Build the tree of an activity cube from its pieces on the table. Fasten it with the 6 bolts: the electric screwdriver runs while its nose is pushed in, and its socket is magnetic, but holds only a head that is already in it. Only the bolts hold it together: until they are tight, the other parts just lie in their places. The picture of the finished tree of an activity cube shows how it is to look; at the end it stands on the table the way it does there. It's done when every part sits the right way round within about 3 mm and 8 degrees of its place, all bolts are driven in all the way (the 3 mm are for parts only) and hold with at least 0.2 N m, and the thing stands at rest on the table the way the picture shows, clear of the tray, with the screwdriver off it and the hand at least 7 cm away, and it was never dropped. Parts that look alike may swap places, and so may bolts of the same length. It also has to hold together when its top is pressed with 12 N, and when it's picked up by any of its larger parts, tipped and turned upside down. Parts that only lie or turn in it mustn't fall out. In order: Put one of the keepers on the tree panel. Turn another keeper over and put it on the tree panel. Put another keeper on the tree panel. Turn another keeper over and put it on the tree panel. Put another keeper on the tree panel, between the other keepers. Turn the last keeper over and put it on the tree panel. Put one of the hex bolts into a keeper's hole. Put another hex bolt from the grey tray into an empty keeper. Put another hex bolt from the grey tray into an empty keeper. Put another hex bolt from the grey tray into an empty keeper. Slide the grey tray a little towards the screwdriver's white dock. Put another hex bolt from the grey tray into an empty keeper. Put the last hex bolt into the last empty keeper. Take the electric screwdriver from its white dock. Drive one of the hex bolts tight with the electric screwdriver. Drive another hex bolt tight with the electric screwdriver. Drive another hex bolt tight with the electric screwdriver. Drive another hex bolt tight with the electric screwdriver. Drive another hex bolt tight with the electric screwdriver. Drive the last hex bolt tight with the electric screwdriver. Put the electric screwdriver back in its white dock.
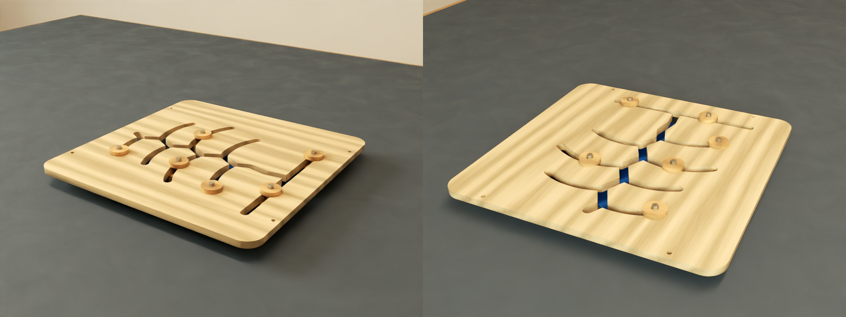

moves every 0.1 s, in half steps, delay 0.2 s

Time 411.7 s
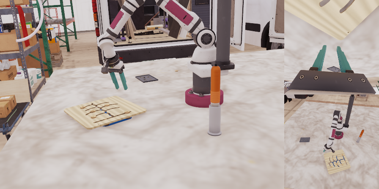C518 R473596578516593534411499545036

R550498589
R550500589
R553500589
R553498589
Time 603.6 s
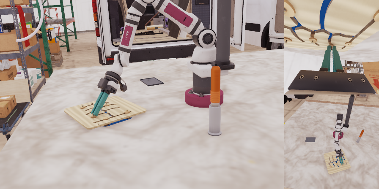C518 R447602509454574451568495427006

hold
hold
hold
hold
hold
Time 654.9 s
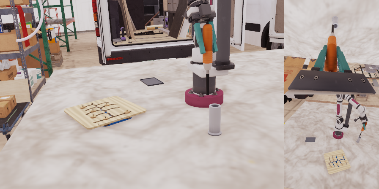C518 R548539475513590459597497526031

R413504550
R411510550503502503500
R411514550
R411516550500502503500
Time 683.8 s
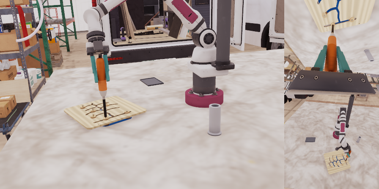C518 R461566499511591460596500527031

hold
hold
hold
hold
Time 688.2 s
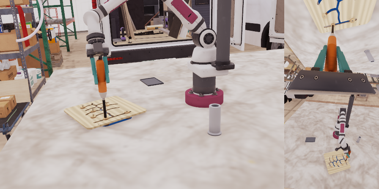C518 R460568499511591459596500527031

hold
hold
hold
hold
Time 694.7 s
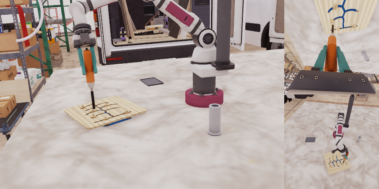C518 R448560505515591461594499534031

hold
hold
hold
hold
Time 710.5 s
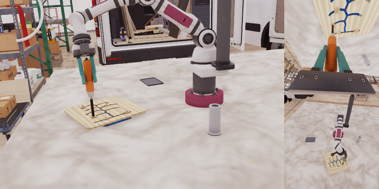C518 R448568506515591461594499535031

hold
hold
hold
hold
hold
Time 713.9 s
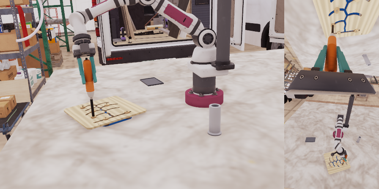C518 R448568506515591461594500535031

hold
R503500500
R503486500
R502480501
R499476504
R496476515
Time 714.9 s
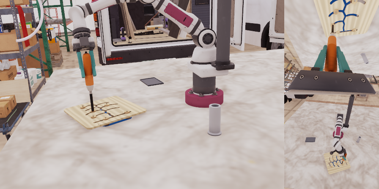C518 R447561510515591461593500536031

R491496542501496498500
R493498530
R495498519500498500500
R497500510
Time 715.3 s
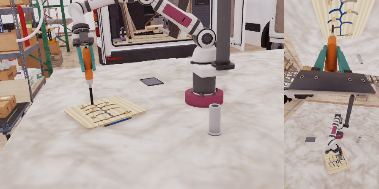C518 R445560520517591462592499539031

hold
hold
hold
hold
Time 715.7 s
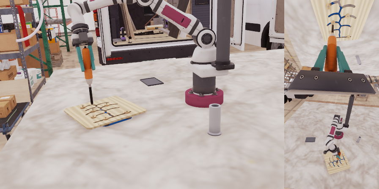C518 R444560522517591462592499539031

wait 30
R500500500
R500502500
R500504500
R500504500
R500504500
hold
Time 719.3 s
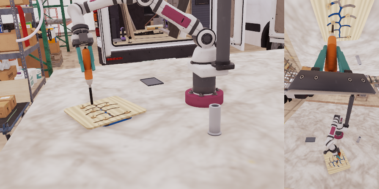C518 R444561522517591462592499539031

R499500502
R499500502
R500502500
hold
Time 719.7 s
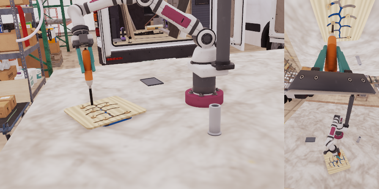C518 R444562522517591462592499539031

R500500500
hold
R500500500
R500502500
hold
R502500501
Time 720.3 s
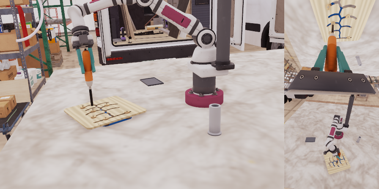C518 R444562522517591462592499539031

R502500501
R499502502
hold
R500500500
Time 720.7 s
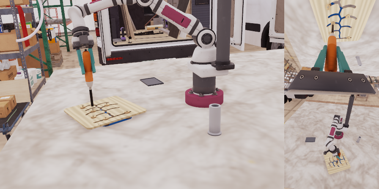C518 R444563522517591462592499539031

R500500500
R500502500
hold
R500500500
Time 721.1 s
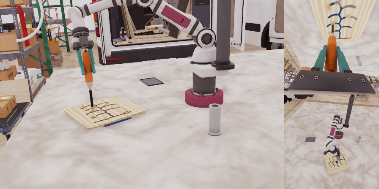C518 R444564522517591462592499539031

R500502500
hold
hold
R502500501
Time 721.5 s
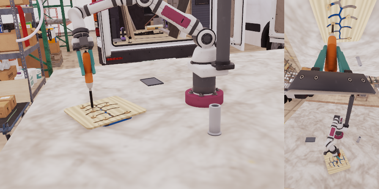C518 R444564522517591462592499539031

R502502501
hold
hold
R499500502
hold
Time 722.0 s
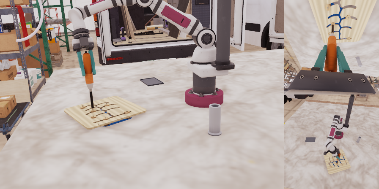C518 R445565522517591462592499539031

R500500500
R500502500
hold
R500500500
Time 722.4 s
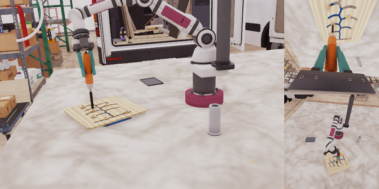C518 R444565522517591462592499539031

R500500500
R500500500
R500502500
hold
R500500500
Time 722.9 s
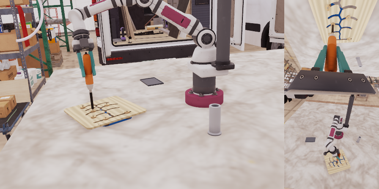C518 R444566522517591462592499539031

R500500500
R500502500
hold
hold
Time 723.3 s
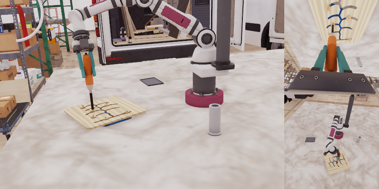C518 R444566522517591462592499539031

R500498500
hold
hold
hold
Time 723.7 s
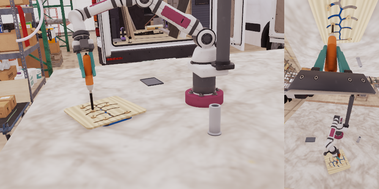C518 R444566522517591462592499539031

hold
hold
R500500500
hold
R500502500
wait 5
R500504500
R500506500
hold
R500506500
hold
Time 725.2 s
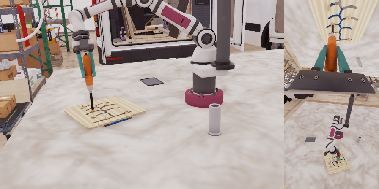C518 R444567522517591462592499539031

R500506500
hold
R500506500
R500508500
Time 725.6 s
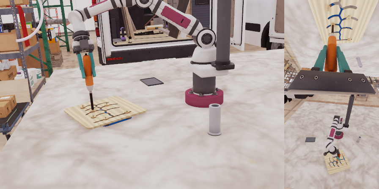C518 R444567522517591462592499539031

hold
hold
hold
hold
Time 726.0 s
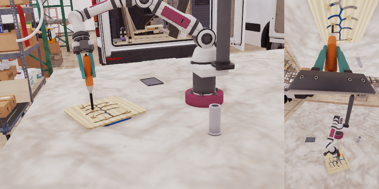C518 R444567522517591462592499539031

R500506500
hold
R500508500
hold
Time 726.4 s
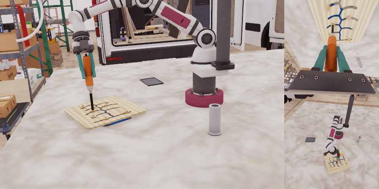C518 R444567522517591462592499539031

hold
hold
hold
hold
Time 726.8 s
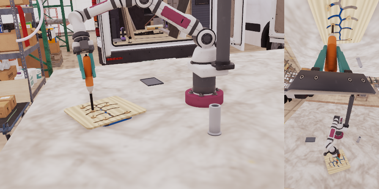C518 R444568522517591462592499539031

hold
R500506500
R500508500
hold
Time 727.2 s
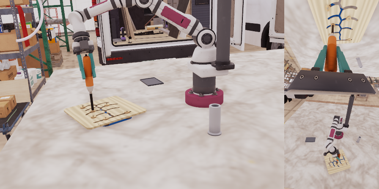C518 R444568522517591462592499539031

hold
hold
hold
hold
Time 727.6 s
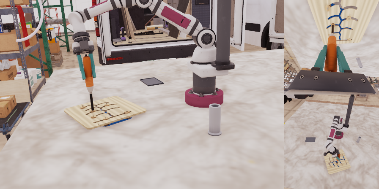C518 R444568522517591462592499539031

hold
R500506500
R500508500
hold
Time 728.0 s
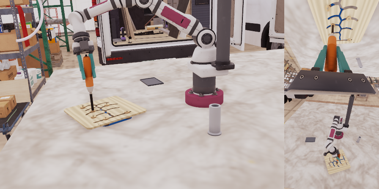C518 R444568522517591462592499539031

hold
hold
hold
hold
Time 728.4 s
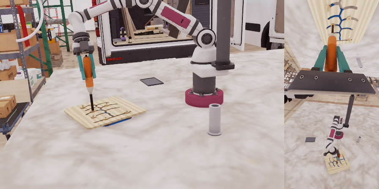C518 R444568522517591462592499539031

hold
hold
hold
hold
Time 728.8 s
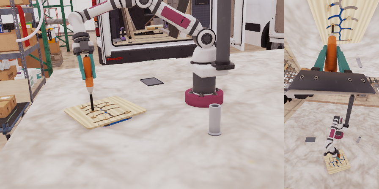C518 R444568522517591462592499539031

hold
hold
hold
hold
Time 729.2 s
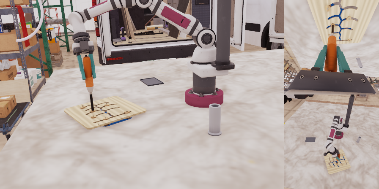C518 R444568522517591462592499539031

hold
hold
hold
hold
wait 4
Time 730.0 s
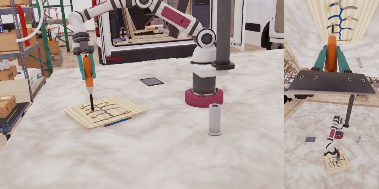C518 R444568522517591462592499539031

hold
hold
hold
hold
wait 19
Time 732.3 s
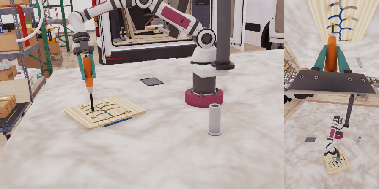C518 R444568522517591462592499539031

hold
R500502500
R502490501
R502480501
R499476502500502500500
R495478503502504501500
R484478513502508501500
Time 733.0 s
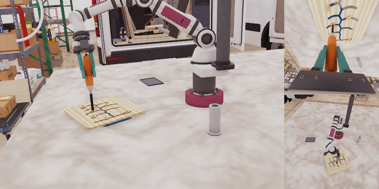C518 R444566522517591462592499539031

R475476523500514500500
R466478531500522500500
R460482535499524502500
R463488534499522502500
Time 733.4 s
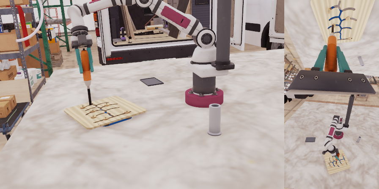C518 R440561526514591461595499531031

R469492531500518500500
R474496525500516500500
R479498519500512500500
R486500514500508500500
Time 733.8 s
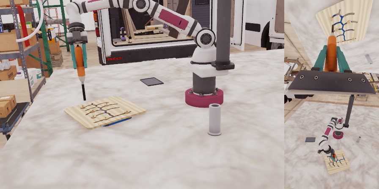C518 R433559533507591459599499516031

R491500508
R496500502502502501500
R500498500
hold
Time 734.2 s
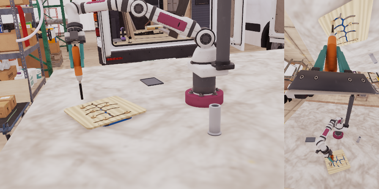C518 R430559535505591459599499511031

hold
hold
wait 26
R500502500
R500504500
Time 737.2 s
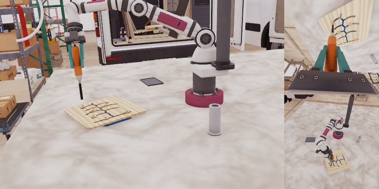C518 R430559535505591459599500511031

R500504500
R499504502
R500504500
R500502500
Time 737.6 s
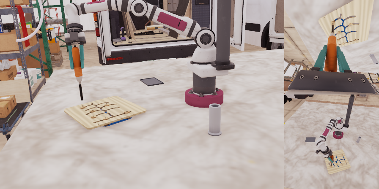C518 R430560535505591459599500511031

R500500500
hold
R500502500
hold
hold
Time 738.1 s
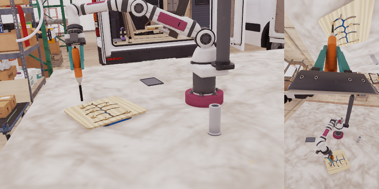C518 R430561535505591459599500511031

R502500501
R502502501
R500502500
hold
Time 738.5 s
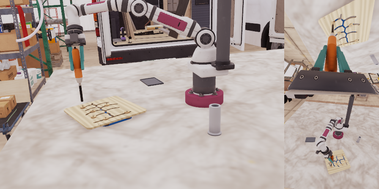C518 R430562535505591459599500511031

R500500500
R500502500
hold
R500500500
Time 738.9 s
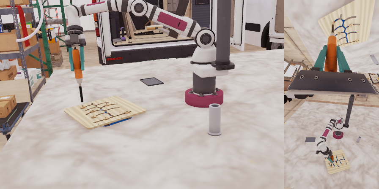C518 R430562535505591459599500511031

R500500500
R500502500
hold
R502500501
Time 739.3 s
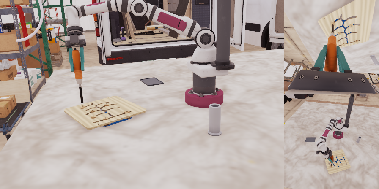C518 R430563535505591459599500511031

R502502501
hold
hold
R500500500
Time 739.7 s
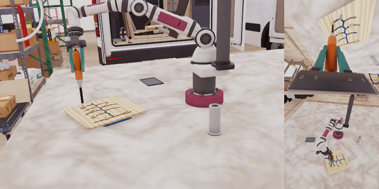C518 R430564535505591459599500511031

R500502500
R500502500
hold
R500500500
R500502500
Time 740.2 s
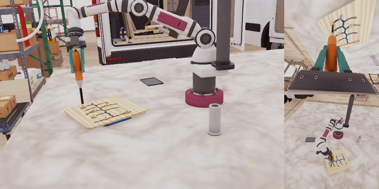C518 R430564535505591459599500511031

hold
R499500502
R499502502
hold
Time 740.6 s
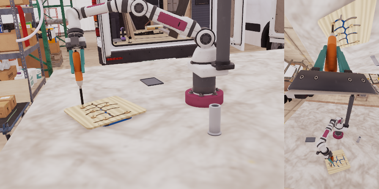C518 R430565535505591459599500511031

R500500500
R500500500
hold
R500500500
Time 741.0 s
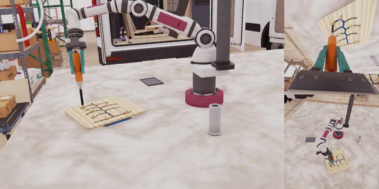C518 R430565535505591459599500511031

R500502500
hold
R502500501
R502502501
